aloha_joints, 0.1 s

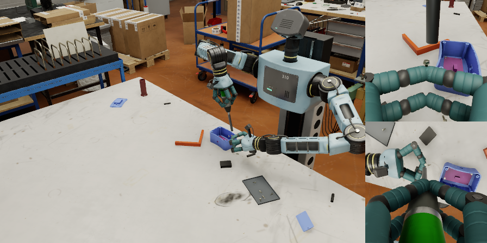R joints 116 26 -91 88 -58 92 -35, 447 -30 273, -6 21 -97, 17 -96 -22, 0, tips 21 -3 125, 19 8 128, -19 7 127, -19 -13 130. L joints 61 56 -84 113 -41 22 -166, 446 3 91, 17 -94 -29, -98 -18 0, 0, tips 19 4 108, 19 -4 108, -19 -6 109, -19 6 109. Torso joints 576. Base. Camera 1330 863 929, -50 -70 -51, -79 61 -6
[1.064, 0.981, -1.468, 1.969, -0.715, 0.385, -2.904, 0.00, 0.019, 0.004, 0.108, 0.019, -0.004, 0.108, -0.019, -0.006, 0.109, -0.019, 0.006, 0.109, 2.026, 0.457, -1.583, 1.529, -1.019, 1.604, -0.618, 0.00, 0.021, -0.003, 0.125, 0.019, 0.008, 0.128, -0.019, 0.007, 0.127, -0.019, -0.013, 0.130, 0.576, 0.000, 0.000, 0.000]

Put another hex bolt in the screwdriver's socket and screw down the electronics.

[1.084, 0.983, -1.477, 1.973, -0.723, 0.393, -2.889, 0.00, 0.019, 0.003, 0.107, 0.019, -0.002, 0.106, -0.019, -0.001, 0.106, -0.019, 0.001, 0.106, 2.027, 0.457, -1.582, 1.528, -1.018, 1.605, -0.618, 0.00, 0.018, 0.009, 0.118, 0.019, -0.021, 0.108, -0.019, -0.021, 0.107, -0.019, 0.022, 0.106, 0.577, 0.000, 0.000, 0.000]
